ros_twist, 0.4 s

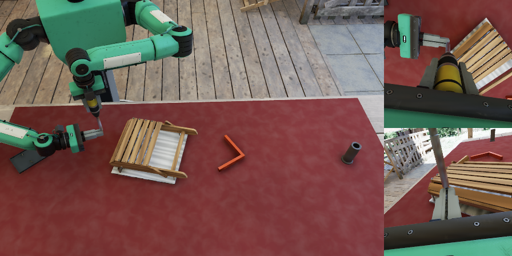R 508 -90 116, 3 99 -11, 100 -3 -1, 2. L 507 -81 265, 0 0 -100, 3 100 0, 34. Base. Camera 1401 -94 1136, -58 27 -77, 41 91 1

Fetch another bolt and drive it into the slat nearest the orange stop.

right_twist: {linear: {x: 0.000, y: 0.000, z: 0.000}, angular: {x: 0.00, y: 0.00, z: 0.00}}
right_gripper: {position: 0.000}
left_twist: {linear: {x: 0.001, y: -0.003, z: -0.019}, angular: {x: 0.00, y: 0.00, z: 0.00}}
left_gripper: {position: 0.000}
cmd_vel: {linear: {x: 0.000, y: 0.000}, angular: {z: 0.000}}
